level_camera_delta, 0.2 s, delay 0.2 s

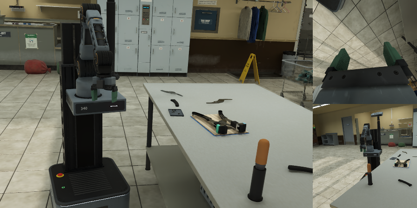R -225 412 1405, 3 100 -9, 96 -5 -28, 90. Base. Camera 567, 1 29 96, 100 -5 0

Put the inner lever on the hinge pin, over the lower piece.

R523500510500493500500 B526502576
